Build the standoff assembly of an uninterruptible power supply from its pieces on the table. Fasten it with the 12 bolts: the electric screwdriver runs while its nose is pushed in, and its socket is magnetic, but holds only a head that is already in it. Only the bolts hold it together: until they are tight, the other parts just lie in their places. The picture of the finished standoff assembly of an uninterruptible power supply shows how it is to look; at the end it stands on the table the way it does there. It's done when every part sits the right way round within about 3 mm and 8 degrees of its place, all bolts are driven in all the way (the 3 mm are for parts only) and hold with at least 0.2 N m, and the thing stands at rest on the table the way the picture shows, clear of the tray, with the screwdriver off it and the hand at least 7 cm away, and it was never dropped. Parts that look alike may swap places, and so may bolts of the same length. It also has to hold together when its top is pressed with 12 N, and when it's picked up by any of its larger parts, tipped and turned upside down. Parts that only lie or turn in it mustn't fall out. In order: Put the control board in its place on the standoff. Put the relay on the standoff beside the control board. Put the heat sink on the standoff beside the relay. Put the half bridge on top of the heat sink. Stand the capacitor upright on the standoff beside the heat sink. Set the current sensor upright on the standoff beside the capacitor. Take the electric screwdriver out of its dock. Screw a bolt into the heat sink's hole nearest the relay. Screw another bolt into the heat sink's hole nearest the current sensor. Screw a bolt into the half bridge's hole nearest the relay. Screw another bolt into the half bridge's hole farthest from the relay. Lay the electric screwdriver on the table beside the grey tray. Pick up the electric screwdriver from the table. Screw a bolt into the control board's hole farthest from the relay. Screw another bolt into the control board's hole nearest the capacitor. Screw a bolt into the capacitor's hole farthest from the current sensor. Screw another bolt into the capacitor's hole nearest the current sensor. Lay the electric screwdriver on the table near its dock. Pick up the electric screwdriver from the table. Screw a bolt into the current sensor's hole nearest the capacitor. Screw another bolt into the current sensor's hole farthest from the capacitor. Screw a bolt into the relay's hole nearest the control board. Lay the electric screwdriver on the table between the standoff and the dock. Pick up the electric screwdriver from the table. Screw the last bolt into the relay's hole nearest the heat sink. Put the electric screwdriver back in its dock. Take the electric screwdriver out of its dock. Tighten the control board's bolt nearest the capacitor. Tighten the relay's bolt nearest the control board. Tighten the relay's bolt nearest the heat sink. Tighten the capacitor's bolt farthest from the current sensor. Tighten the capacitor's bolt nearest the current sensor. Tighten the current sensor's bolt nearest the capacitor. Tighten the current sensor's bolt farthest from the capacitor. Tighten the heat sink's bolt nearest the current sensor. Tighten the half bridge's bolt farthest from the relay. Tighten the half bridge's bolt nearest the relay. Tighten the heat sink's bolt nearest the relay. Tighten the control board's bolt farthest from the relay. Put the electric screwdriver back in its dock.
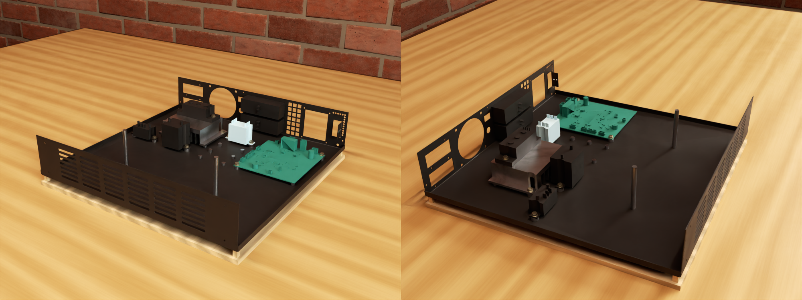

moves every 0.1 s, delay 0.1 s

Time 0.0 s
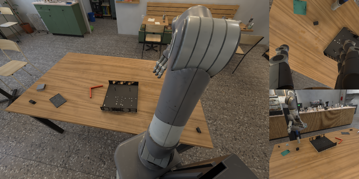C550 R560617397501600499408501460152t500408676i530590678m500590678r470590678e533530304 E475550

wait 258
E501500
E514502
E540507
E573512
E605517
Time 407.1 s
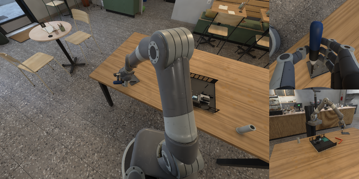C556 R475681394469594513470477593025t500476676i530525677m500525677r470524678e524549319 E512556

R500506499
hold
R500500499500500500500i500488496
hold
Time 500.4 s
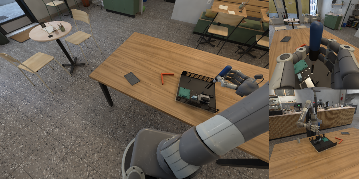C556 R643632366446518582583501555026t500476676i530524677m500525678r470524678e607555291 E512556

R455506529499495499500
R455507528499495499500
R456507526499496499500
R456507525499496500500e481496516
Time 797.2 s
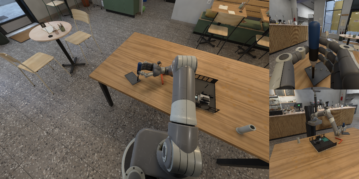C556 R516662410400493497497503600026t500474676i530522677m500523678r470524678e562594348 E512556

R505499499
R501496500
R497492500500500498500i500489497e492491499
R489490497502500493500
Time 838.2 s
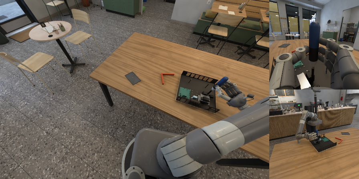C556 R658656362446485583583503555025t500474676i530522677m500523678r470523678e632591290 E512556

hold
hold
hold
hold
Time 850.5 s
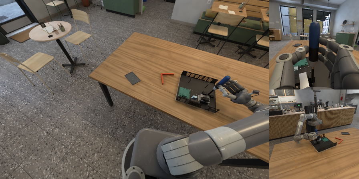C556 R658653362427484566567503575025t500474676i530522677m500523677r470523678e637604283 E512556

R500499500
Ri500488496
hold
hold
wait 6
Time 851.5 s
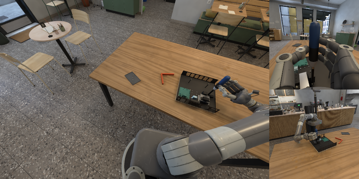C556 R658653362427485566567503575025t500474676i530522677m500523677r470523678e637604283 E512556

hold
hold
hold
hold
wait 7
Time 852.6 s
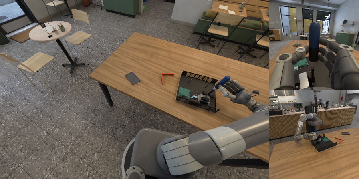C556 R658653362427485566567503575025t500474676i530522677m500523677r470523678e637604283 E512556

R499500501
R497501503
R497502504
R497502502
R499503501
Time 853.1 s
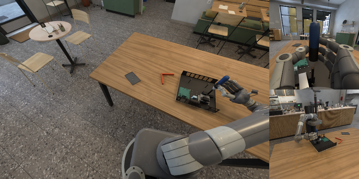C556 R658653363427485566567503575025t500474676i530522677m500523677r470523678e636604283 E512556

R500503500
R500503500
R499502500
R499501500
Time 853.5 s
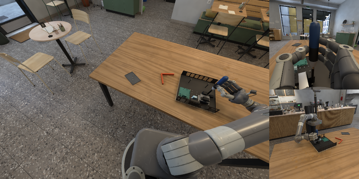C556 R657655363427484566567503575025t500474676i530522677m500523677r470523678e636605284 E512556

hold
hold
hold
hold
hold
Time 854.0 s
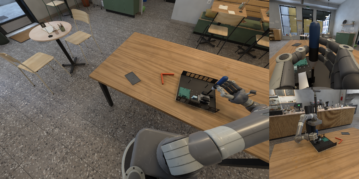C556 R657655363427484566567503575025t500474676i530522677m500523677r470523678e637605284 E512556

hold
hold
hold
hold
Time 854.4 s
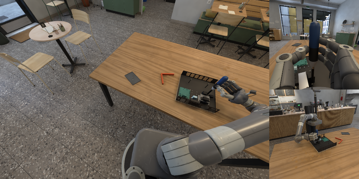C556 R657655363427484566567503575025t500474676i530522677m500523677r470523678e637605284 E512556

hold
hold
hold
hold
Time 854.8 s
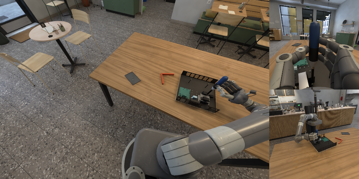C556 R657655363427484566567503575025t500474676i530522677m500523677r470523678e637605284 E512556

hold
hold
R500499500
R499497499
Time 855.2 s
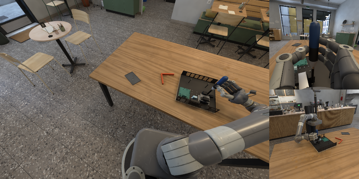C556 R657655363427484566567503575025t500474676i530522677m500523677r470523678e637605284 E512556

hold
hold
R500499501
R500500501
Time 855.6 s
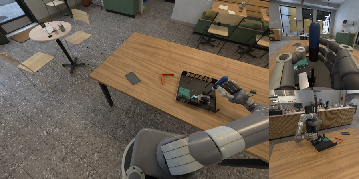C556 R657655363427485566567503575025t500474676i530522677m500523677r470523678e636604283 E512556

R499502500
hold
R500501500
hold
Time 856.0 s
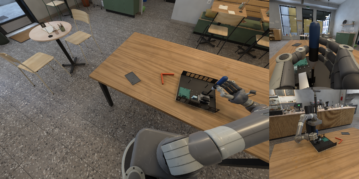C556 R657655363427484566567503575025t500474676i530522677m500523677r470523678e637605284 E512556

hold
hold
hold
hold
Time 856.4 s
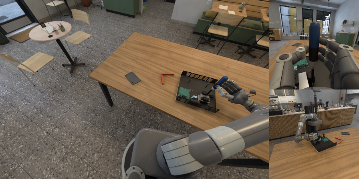C556 R657655363427484566567503575025t500474676i530522677m500523677r470523678e637605284 E512556

hold
hold
hold
hold
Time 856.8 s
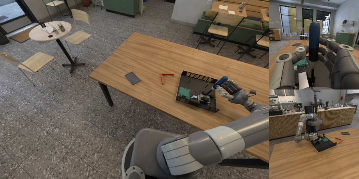C556 R657655363427484566567503575025t500474676i530522677m500523677r470523678e637605284 E512556

hold
Ri500488495
hold
hold
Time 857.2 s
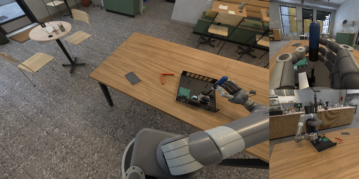C556 R657655363427484566567503575025t500474676i530522677m500523677r470523678e637605284 E512556

hold
R500500500i500488496
R500498500
R500497499
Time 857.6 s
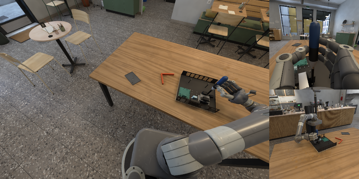C556 R657655363427485566567503575025t500474676i530522677m500523677r470523678e636605284 E512556

hold
R500499500
hold
R499501501
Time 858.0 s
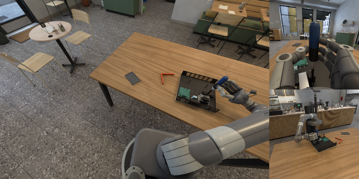C556 R657655363427485566567503575025t500474676i530522677m500523677r470523678e636605283 E512556

R499501500
R500502500
hold
hold
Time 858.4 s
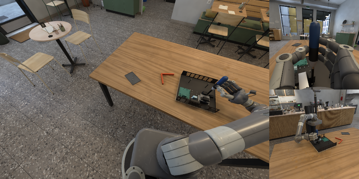C556 R657655363427484566567503574025t500474676i530522677m500523677r470523678e637605284 E512556

hold
hold
hold
hold
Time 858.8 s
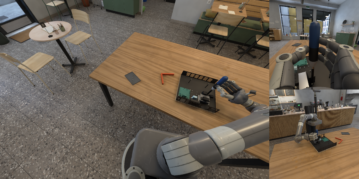C556 R657655363427484566567503575025t500474676i530522677m500523677r470523678e637605284 E512556

hold
hold
hold
hold
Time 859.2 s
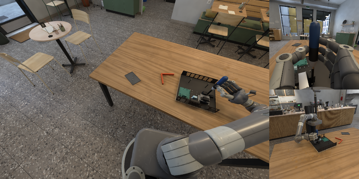C556 R657655363427484566567503575025t500474676i530522677m500523677r470523678e637605284 E512556

hold
hold
Rr500487496
hold
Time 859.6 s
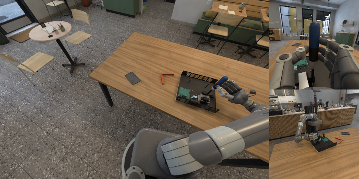C556 R657655363427484566567503575025t500474676i530522677m500523677r470523678e637605284 E512556

hold
R499499499
R499497499
hold
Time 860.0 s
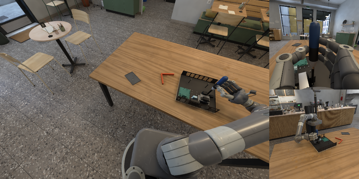C556 R657655363427485566567503575025t500474676i530522677m500523677r470523678e637604283 E512556

hold
R500499500
R500500500
R499501500
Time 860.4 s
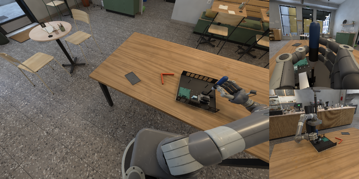C556 R657655363427485566567503575025t500474676i530522677m500523677r470523678e637604283 E512556

R499502500
hold
hold
hold
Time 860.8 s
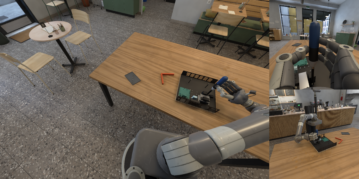C556 R657655363427484566567503575025t500474676i530522677m500523677r470523678e637605283 E512556

hold
hold
hold
hold
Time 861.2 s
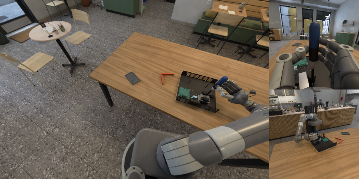C556 R657655363427484566567503574025t500474676i530522677m500523677r470523678e637605283 E512556

hold
hold
hold
hold
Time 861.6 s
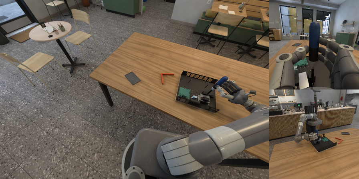C556 R657655363427484566567503575025t500474676i530522677m500523677r470523678e637605283 E512556

hold
hold
hold
hold
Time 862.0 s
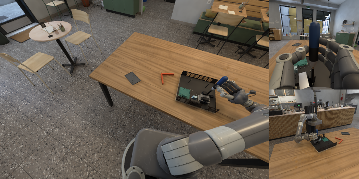C556 R657655363427484566567503575025t500474676i530522677m500523677r470523678e637605283 E512556

R500500500
R500498501
R500497501
hold
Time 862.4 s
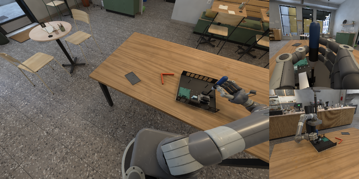C556 R657655363427485566567503575025t500474676i530522677m500523677r470523678e636604283 E512556

R500498500
R500500500
R500501500
R500502500
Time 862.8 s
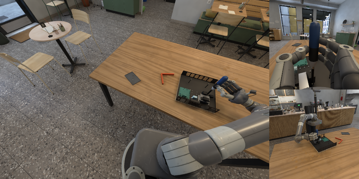C556 R657655363427485566567503575025t500474676i530522677m500523677r470523678e636605283 E512556

hold
R499502500
hold
hold
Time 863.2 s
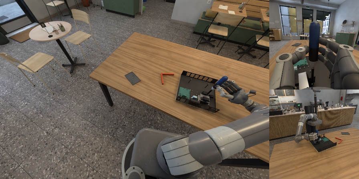C556 R657655363427484566567503575025t500474676i530522677m500523677r470523678e637605284 E512556

hold
hold
hold
hold
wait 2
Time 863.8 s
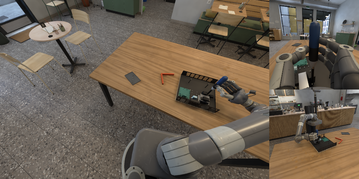C556 R657655363427484566567503574025t500474676i530522677m500523677r470523678e637605284 E512556

hold
hold
hold
hold
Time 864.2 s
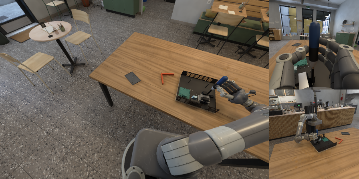C556 R657655363427484566567503574025t500474676i530522677m500523677r470523678e637605284 E512556

hold
hold
R500499500
R501497500
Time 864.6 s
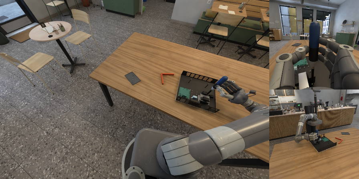C556 R657655363427484566567503575025t500474676i530522677m500523677r470523678e637605284 E512556

R501497500
hold
R499499500
R499501500
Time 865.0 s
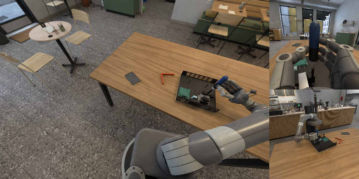C556 R657655363427485566567503575025t500474676i530522677m500523677r470523678e636604283 E512556

hold
R500501500
R500501500
hold
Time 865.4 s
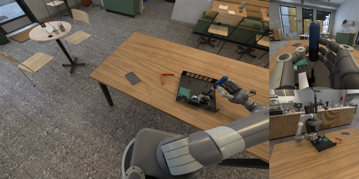C556 R657655363427484566567503575025t500474676i530522677m500523677r470523678e637605283 E512556

hold
R499501500
hold
hold
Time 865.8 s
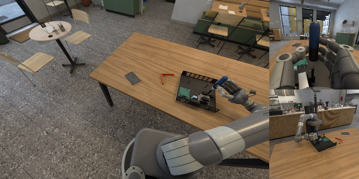C556 R657655363427484566567503575025t500474676i530522677m500523677r470523678e637605284 E512556

hold
hold
hold
hold
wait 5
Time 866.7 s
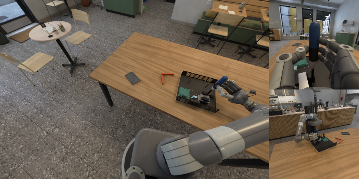C556 R657655363427484566567503575025t500474676i530522677m500523677r470523678e637605284 E512556

R500500500
R500499499
R500498499
hold
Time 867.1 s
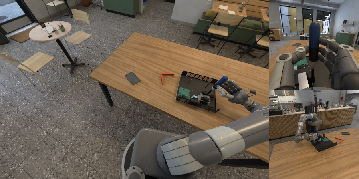C556 R657655363427485566567503575025t500474676i530522677m500523677r470523678e637605283 E512556

hold
R500500500
R500501500
R500502500
hold
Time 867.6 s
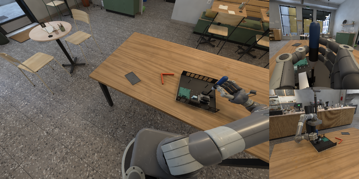C556 R657655363427484566567503575025t500474676i530522677m500523677r470523678e637605283 E512556

hold
hold
R499502500
hold
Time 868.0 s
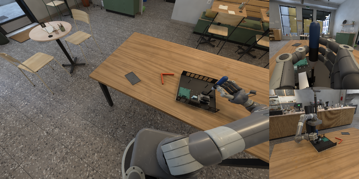C556 R657655363427484566567503574025t500474676i530522677m500523677r470523678e637605283 E512556

hold
hold
hold
hold
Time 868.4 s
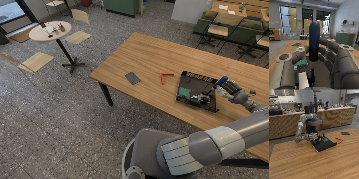C556 R657655363427484566567503574025t500474676i530522677m500523677r470523678e637605283 E512556

hold
hold
hold
hold
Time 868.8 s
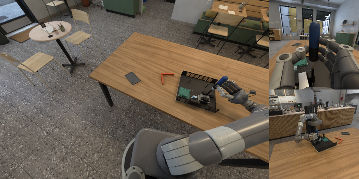C556 R657655363427484566567503574025t500474676i530522677m500523677r470523678e637605283 E512556

hold
hold
R500501500
R500499501
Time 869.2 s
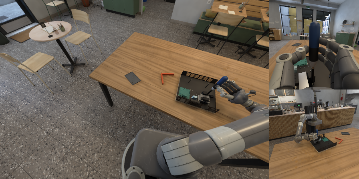C556 R657655363427484566567503574025t500474676i530522677m500523677r470523678e637605283 E512556

R499498501
R499498501
hold
hold
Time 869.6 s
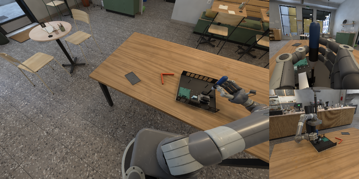C556 R657655363427485566567503575025t500474676i530522677m500523677r470523678e637605283 E512556

R500500500
R500501500
R500502499
hold
